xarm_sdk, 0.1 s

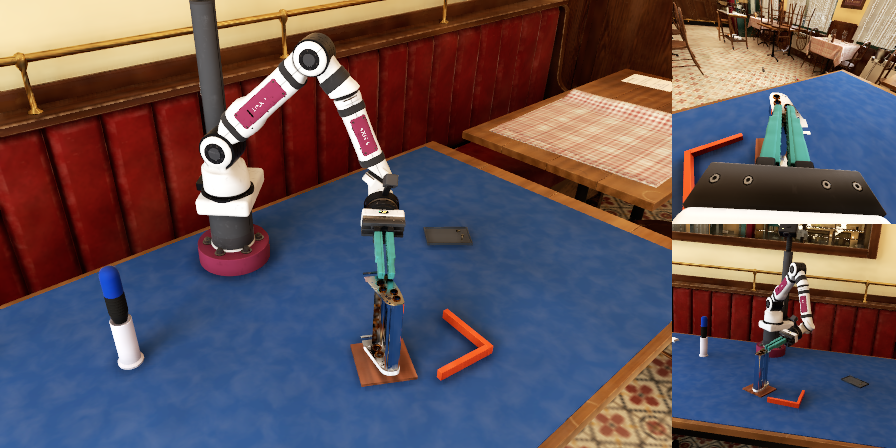R 365 -292 189, 9 -96 -27, -99 -10 5, 6. Camera 354 -1134 804, -8 85 -52, 100 9 0
arm.set_servo_cartesian([365.0, -292.3, 188.9, 168.5, -74.1, -72.9])
arm.set_gripper_position(64)

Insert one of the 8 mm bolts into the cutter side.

arm.set_servo_cartesian([365.1, -292.4, 186.9, 168.4, -74.1, -72.9])
arm.set_gripper_position(4)
